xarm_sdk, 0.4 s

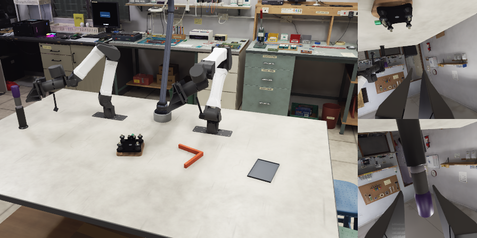R 300 -623 153, 58 -80 -15, 81 59 0, 50. L 333 172 212, 44 -80 -41, 88 30 36, 18. Camera 1578 656 777, -86 -30 -41, -33 94 -1
right.set_servo_cartesian([299.5, -623.2, 153.3, -178.4, 81.4, 127.5])
right.set_gripper_position(571)
left.set_servo_cartesian([332.5, 172.3, 211.8, 138.8, 57.2, 72.5])
left.set_gripper_position(201)

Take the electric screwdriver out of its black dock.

right.set_servo_cartesian([315.0, -638.6, 145.7, -179.6, 80.7, 126.6])
left.set_servo_cartesian([332.5, 172.3, 211.6, 138.8, 57.2, 72.5])
